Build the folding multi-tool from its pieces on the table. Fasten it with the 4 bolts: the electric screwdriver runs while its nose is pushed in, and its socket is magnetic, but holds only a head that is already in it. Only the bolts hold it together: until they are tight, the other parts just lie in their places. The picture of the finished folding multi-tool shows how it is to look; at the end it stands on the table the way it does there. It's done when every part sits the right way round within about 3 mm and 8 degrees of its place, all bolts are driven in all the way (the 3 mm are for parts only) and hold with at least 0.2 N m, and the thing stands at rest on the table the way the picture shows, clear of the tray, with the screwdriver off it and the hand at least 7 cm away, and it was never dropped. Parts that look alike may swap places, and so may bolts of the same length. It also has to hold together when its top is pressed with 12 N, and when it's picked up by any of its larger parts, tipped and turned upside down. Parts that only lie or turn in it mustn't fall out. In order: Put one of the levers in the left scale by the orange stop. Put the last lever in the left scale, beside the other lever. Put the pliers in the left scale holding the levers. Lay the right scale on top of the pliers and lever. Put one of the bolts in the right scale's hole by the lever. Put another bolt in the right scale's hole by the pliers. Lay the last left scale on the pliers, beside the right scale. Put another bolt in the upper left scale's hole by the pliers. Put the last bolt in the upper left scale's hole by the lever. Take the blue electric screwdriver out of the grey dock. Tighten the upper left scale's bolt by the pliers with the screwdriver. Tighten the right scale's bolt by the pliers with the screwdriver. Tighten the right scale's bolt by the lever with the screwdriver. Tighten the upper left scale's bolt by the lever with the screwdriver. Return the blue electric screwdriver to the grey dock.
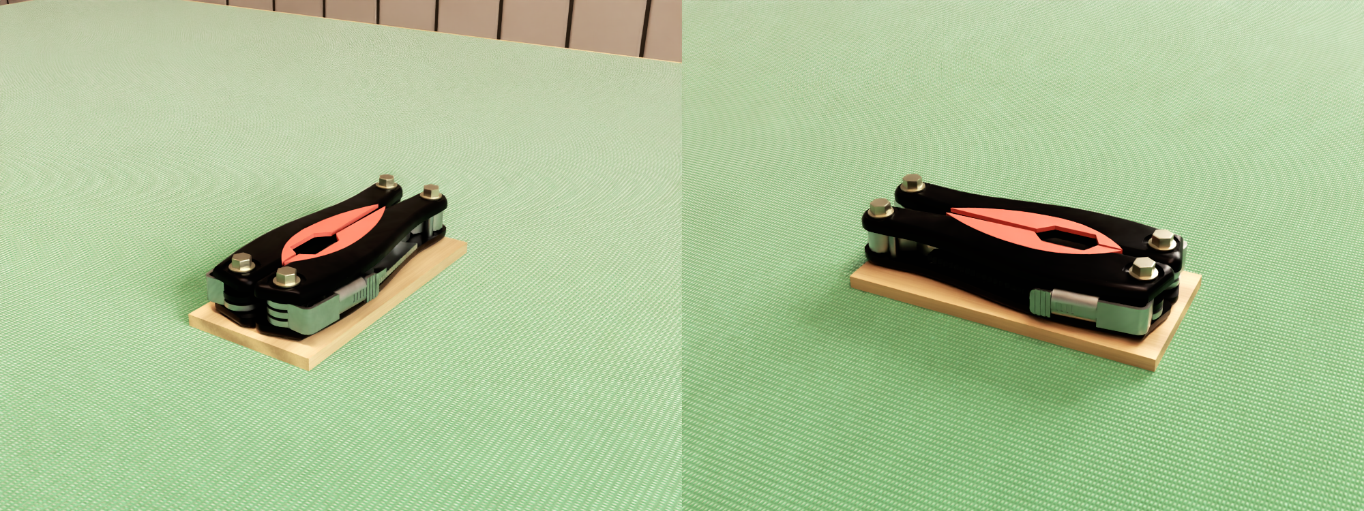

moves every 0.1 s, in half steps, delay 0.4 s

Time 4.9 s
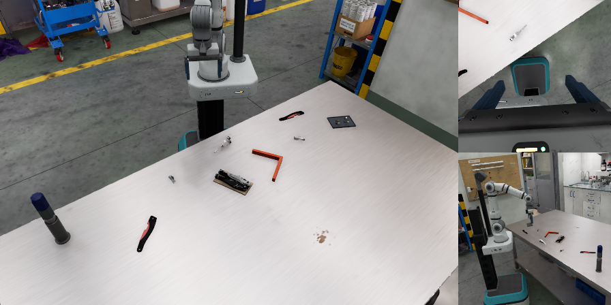C544 R477667529500600500401500483110e481574616

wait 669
R498502497500500500460
R497508488502498499460
R490520475504496499460
R484532462507494500460
R475540449507490500460
R471548435506488498460
R470556426506486498462
R470566424506484498500
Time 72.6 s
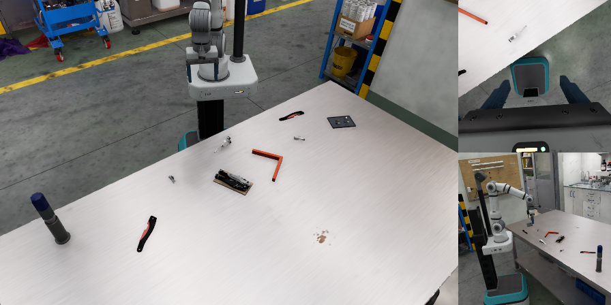C544 R476670526500600502402500481085e481574612

R467572426504484499500
R465572427502484499500
R465568427501482497500
R465570423498482497500
R464572418496482498500
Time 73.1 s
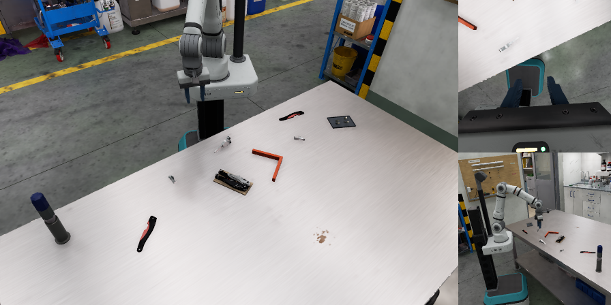C544 R470682511501600508404503471044e478578588

R465572415494482499500
R467570416493482500500
R468570420493480500500
R470568424493480500500
R471566425491482501500
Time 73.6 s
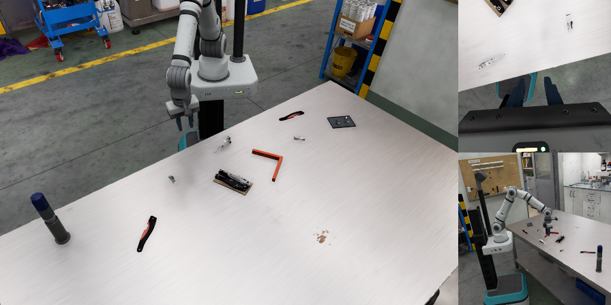C544 R460702490502600509410505456033e472590563

R473564431491484501500
R478564442492486503500
R483558456494490502500
R489546473496494501500
R493532486
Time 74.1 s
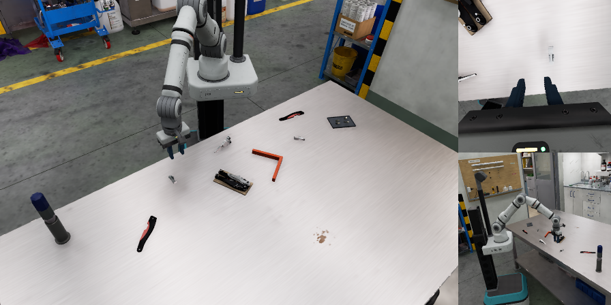C544 R453717472501600505418503443033e467606545

R496520493
R499512498498500501500
hold
hold
R500498500
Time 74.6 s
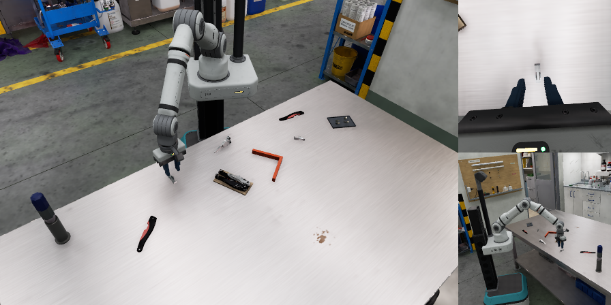C544 R449731462500600501423501436033e464617536

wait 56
R500504500
R501514502500504500500
R501522502
R501526502
R501522502
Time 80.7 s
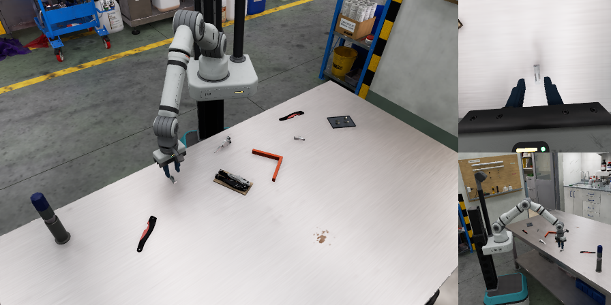C544 R449732462500600500423500436033e464618535

R505514504
R508504504
R508496504
R506494506
R506492506
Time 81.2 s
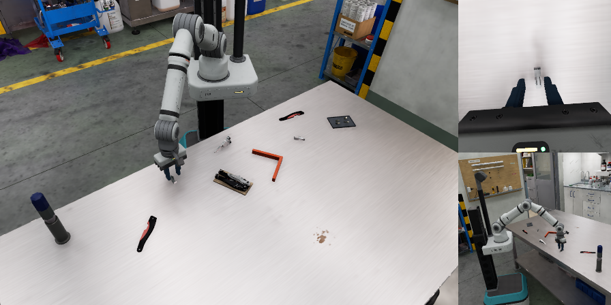C544 R449737462500600500422500438033e464621534

R507494507
R507496507
R507498507
R507498507
R507500507
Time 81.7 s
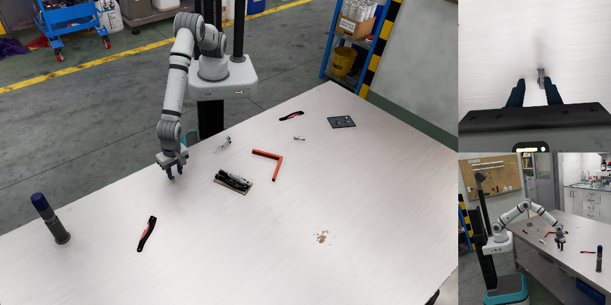C544 R451737463500600500422500438033e465619534

R507500507
R507500507
R506500506
R501496502500500500491
R494488494
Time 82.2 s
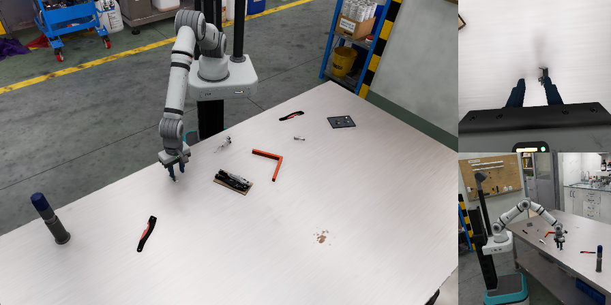C544 R453736465500600500422500438033e466618535

R487486487
R483492482
R487498485
hold
R497498499
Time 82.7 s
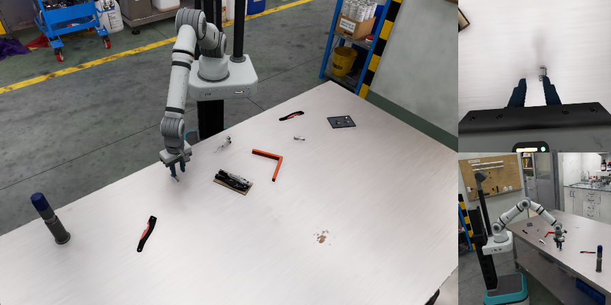C544 R453736466500600500422500438025e466617536

hold
hold
hold
hold
hold
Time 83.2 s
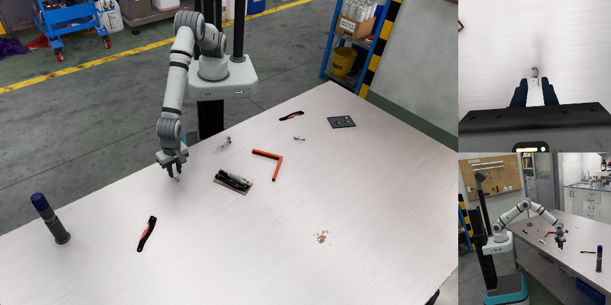C544 R451734463500600500422500438024e465618535

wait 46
R500502500
R502506499
R502514499
R502518499
R500518500
R500512500
R498506501
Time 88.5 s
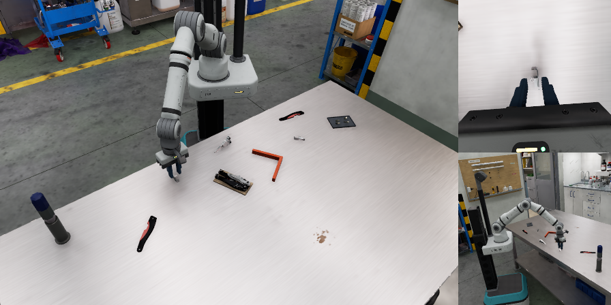C544 R451735463500600500422500438024e465619535

hold
hold
hold
hold
hold
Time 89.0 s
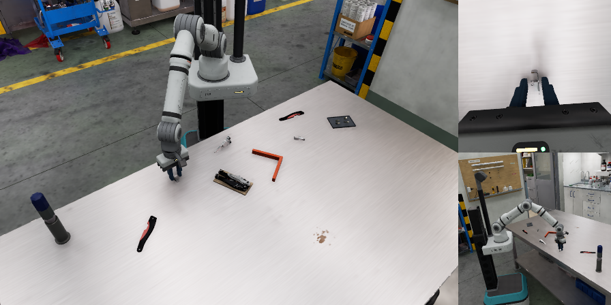C544 R451739463500600500422500438024e465621533

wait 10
R500500500500500500494
hold
R500500500500500500494
R500500500500500500494
R500500500500500500494
hold
hold
hold
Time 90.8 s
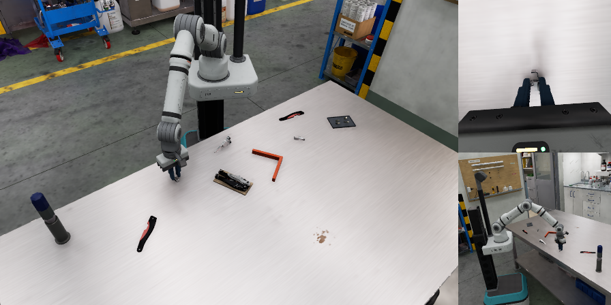C544 R451739463500600500422500438015e465621533

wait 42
R500496500
R499492503
R503482501
R511472498500498500500
R526462492498494501500
R542458491498490501500
R561458487500486500500
R580464482500484500500
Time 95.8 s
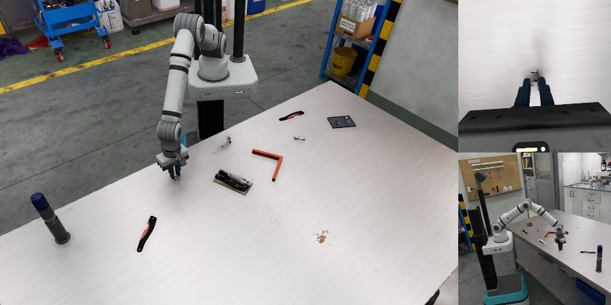C544 R451737463500600500422500438015e465620534

R592472476500480500500
R598476477498478501500
R600482476498478501500
R601486478498478501500
R604490478498478501500
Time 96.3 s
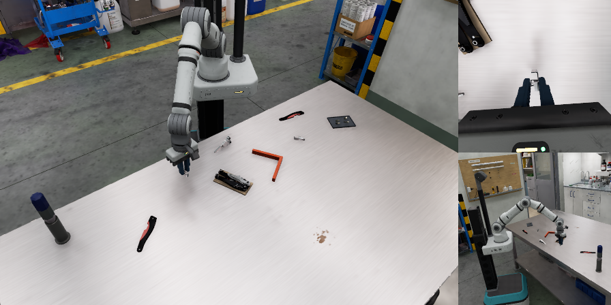C544 R463728460499600500428499431015e472615536

R605492480498478501500
R602498479498480501500
R595506479500482500500
R581516481499484498500
R564522488499488498500
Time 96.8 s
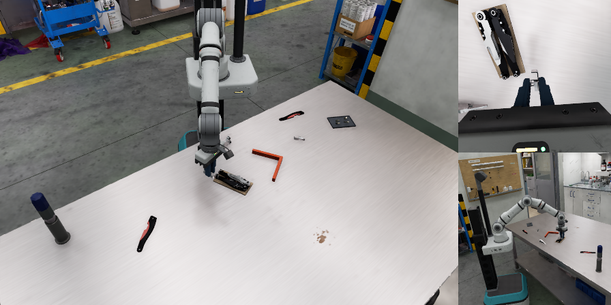C544 R488723455498600498442497418015e485616535

R545526491497492499500
R527526494498494501500
R514522495
R506518498
R502512499
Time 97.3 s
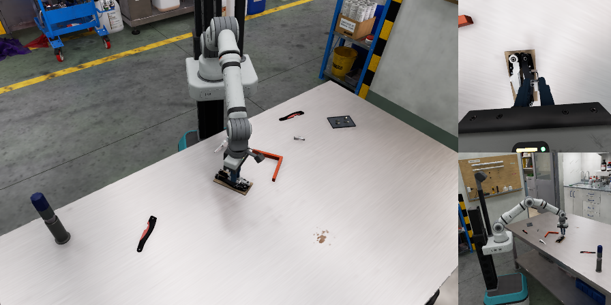C544 R509725450498600497454497411015e497622532

hold
hold
hold
hold
hold
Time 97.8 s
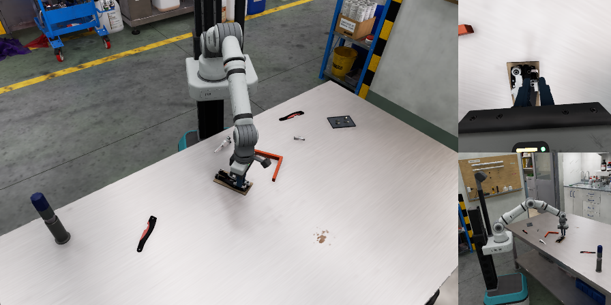C544 R514731449497600497458496410015e499626530

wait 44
R500500500
R499502498502502499500
R499504498
hold
R501504502
R501504502
R500506500
hold
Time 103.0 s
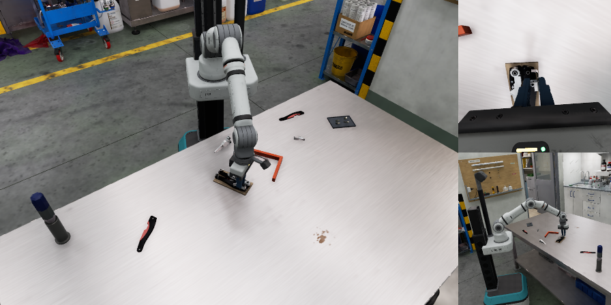C544 R514731449498600497457497410015e499627530

R500506500
R500508500
R500510500
R500508500
R500510500
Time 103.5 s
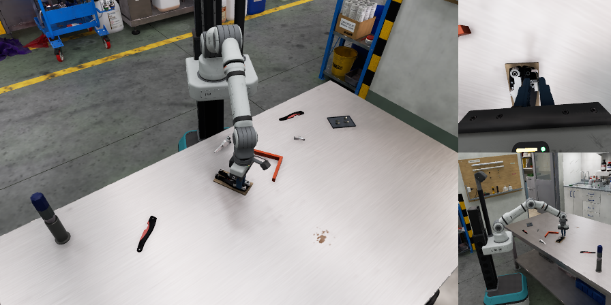C544 R514732449498600497457497410015e499627529

R500508500
R500506500
R500500500
hold
hold
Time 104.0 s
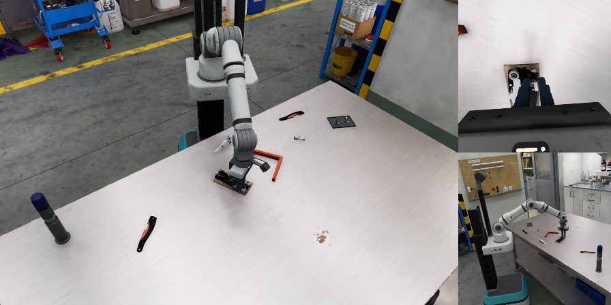C544 R514735449498600497457497410015e499629529

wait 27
R500500500500500500515
R500500500500502500506
hold
hold
hold
hold
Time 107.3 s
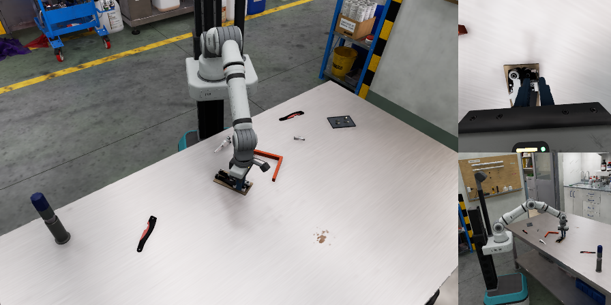C544 R514735449498600497457497410015e499629529

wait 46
R500496500
R498488501
R501478502
R504468507500500500504
R514460517500498500500
R525452529
R541450547500496500500
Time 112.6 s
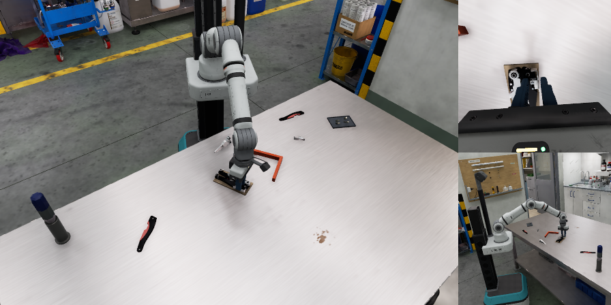C544 R514733449498600497456497410021e499628529

R556456561503494501500
R568466575503494501500
R572476582502494499500
R575482587502492499500
R577484588502492499500
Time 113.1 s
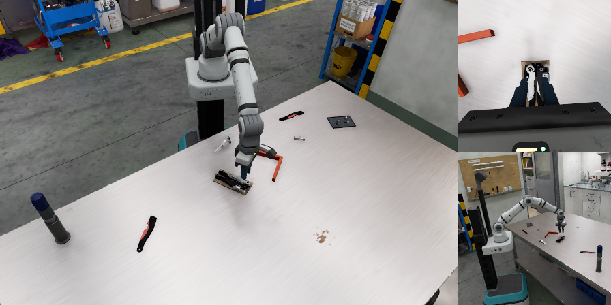C544 R520723456498600497458497409025e501619535

R574490588502490499500
R570494586502490499500
R570500583502490499500
R576504584502490499500
R579506584501488497500
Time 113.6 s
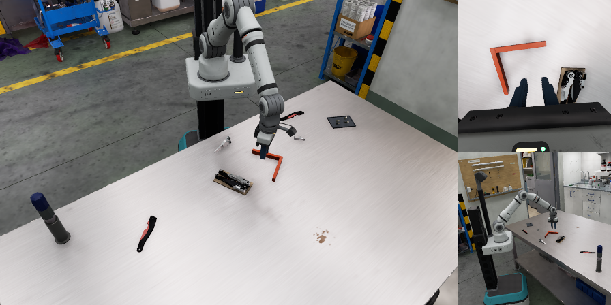C544 R539717477498600498464498407025e509607547

R580504583501488497500
R579508582502488499500
R579514582502488499500
R574522581502488499500
R566526576502488499500
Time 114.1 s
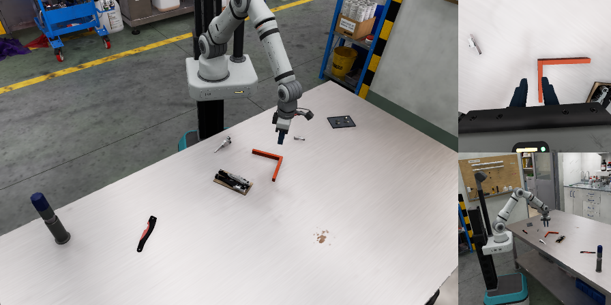C544 R557718498500600498473498404025e517601559

R555532567502488499500
R547538555502490499500
R534540540500492500500
R520538525
R508530512
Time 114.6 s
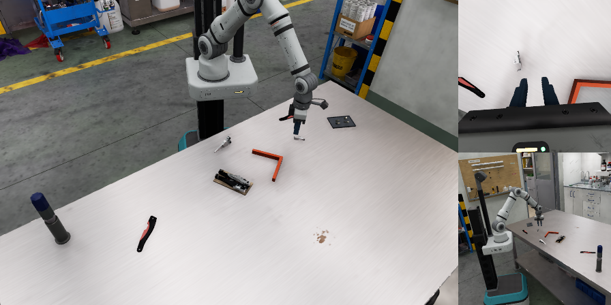C544 R575723518500600499483499401025e527600567

R502520503
R502510499
R500504500
hold
hold
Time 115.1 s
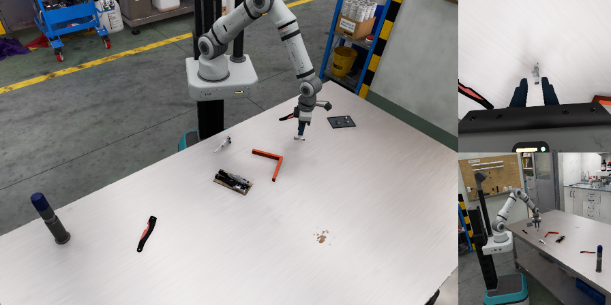C544 R581732526500600499488499401025e534604568

R500500500
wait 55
R500502500
R500506500503502501500
R499512498
R499518498
R502520499
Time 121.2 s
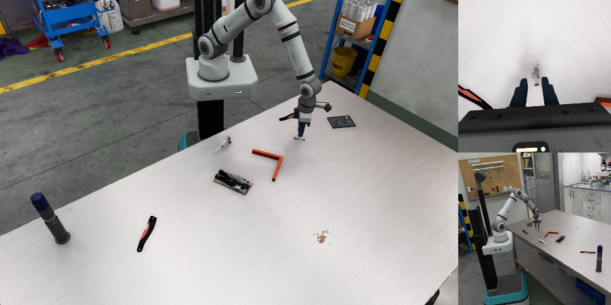C544 R582733526500600499487499401025e535605568

R502520499
R501516497
R499512498
hold
hold
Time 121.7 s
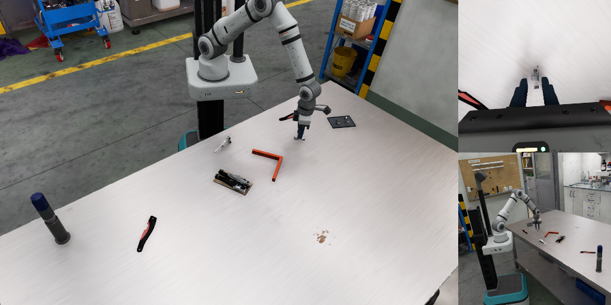C544 R582736525500600501487500401025e536607566

R500500500
hold
hold
hold
hold
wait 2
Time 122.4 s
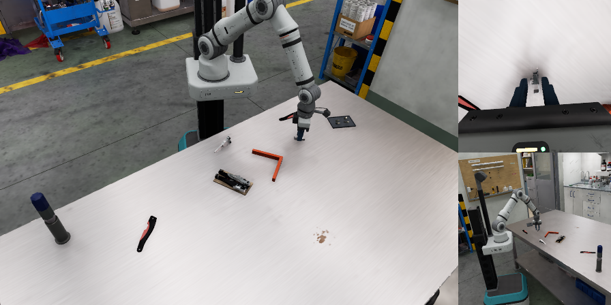C544 R582739525500600500487500401025e537609565

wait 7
R500500500500500500494
hold
hold
R500498500500500500494
hold
R500500500500500500494
hold
hold
hold
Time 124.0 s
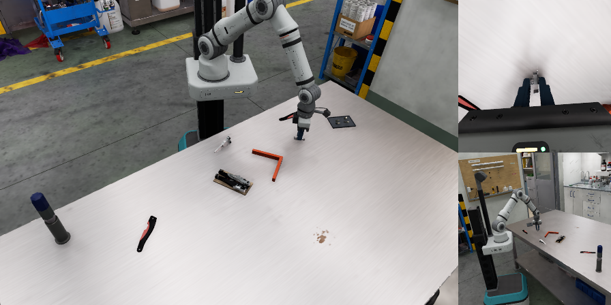C544 R582739525500600501487501401015e537609565

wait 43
R498494501
R498488501
R498478497500504500500
R497470492500510500500
R493464486500520500500
R485462481500530500500
R477468472500544500500
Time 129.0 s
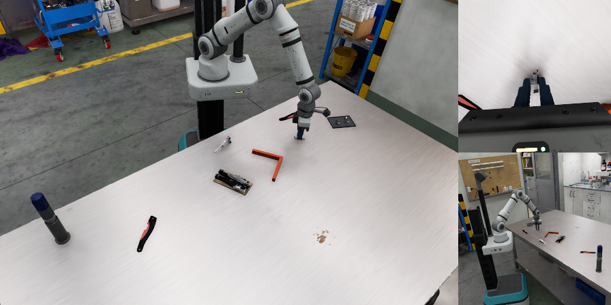C544 R581738525500600501487501401014e537608566

R468474466500554500500
R464480464500558500500
R461480464500560500500
R463482463501562502500
R463484460501562502500
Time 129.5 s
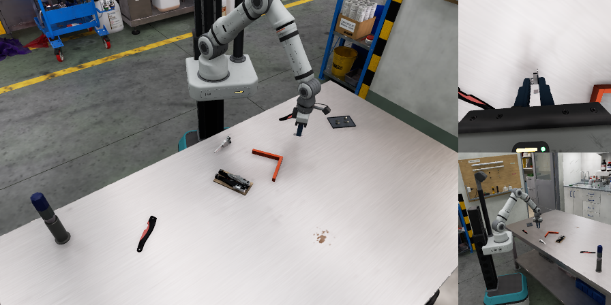C544 R579730522500600500471500404014e532604566

R463488460501562502500
R463492463500562500500
R463492463500562500500
R464490461500562500500
R463488460501562502500
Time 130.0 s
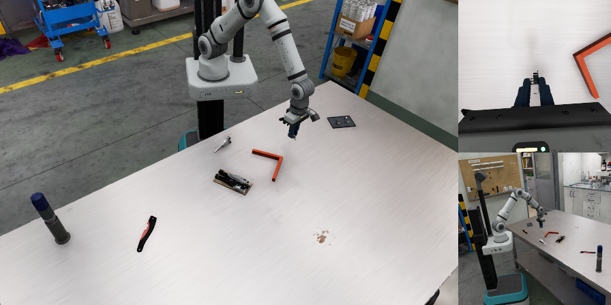C544 R570725511500600501423501436014e526602563

R460490459501562502500
R460492459501560502500
R460492459499560503500
R461492461499562503500
R463494460500562500500
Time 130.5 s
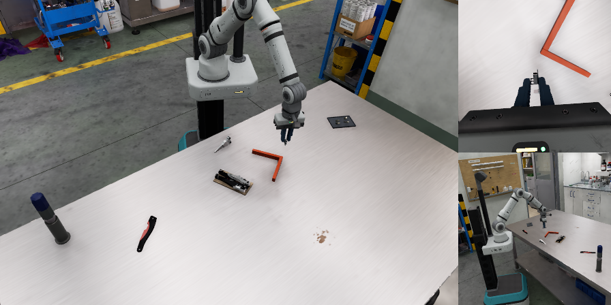C544 R560723502500600501401501485014e520602559

R461496461500562500500
R461496461500562500500
R461496461501562502500
R460496459501562502500
R460498459501562502500
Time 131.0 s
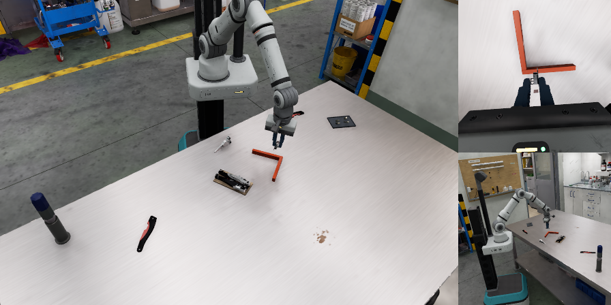C544 R550721491500600502408499538014e515604554

R461500461498562501500
R463502463498560501500
R461502461501560502500
R461502461501562502500
R461504461500562500500
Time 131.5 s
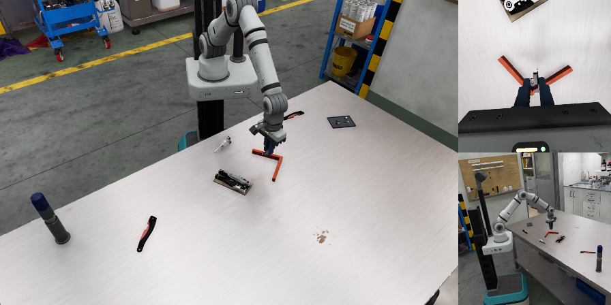C544 R540720481500600503441498581014e511606549

R461506461498562501500
R461508461501562502500
R463510463501560502500
R464514464501558502500
R470520470500550500500
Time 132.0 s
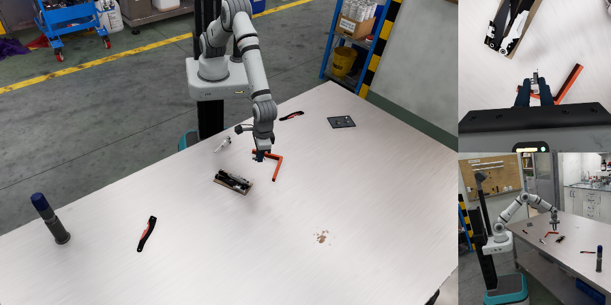C544 R531721471501600502491498600014e506610543

R476530475500540500500
R484534484500526500500
R489532491501516502500
R494522494498508501500
R498516497
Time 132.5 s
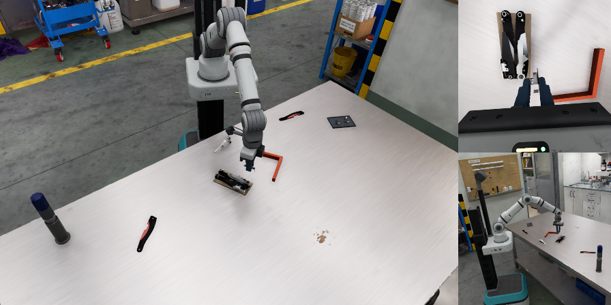C544 R522724462501600503541497591014e502616537

R499508498
hold
hold
hold
hold
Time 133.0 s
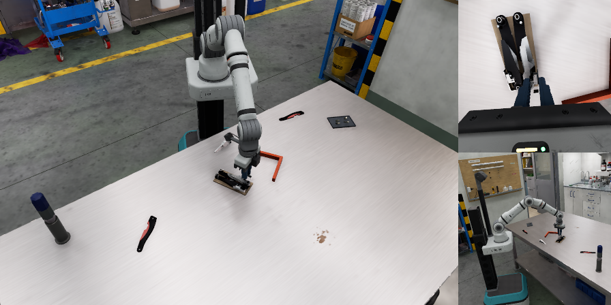C544 R519731459501600502553498585014e501621534

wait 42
R500500500502500499500
R501502502503498498500
R501504502
R500504500
R500504500
R499504498
hold
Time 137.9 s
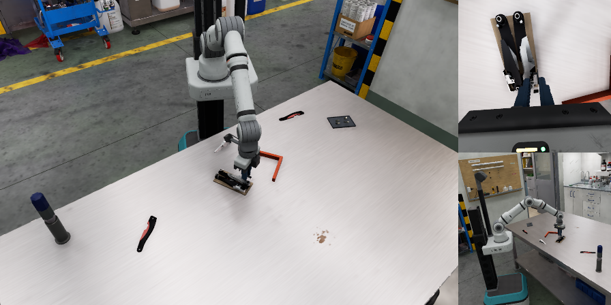C544 R519732459502600504552496585014e501622533

R500500500
hold
hold
hold
hold
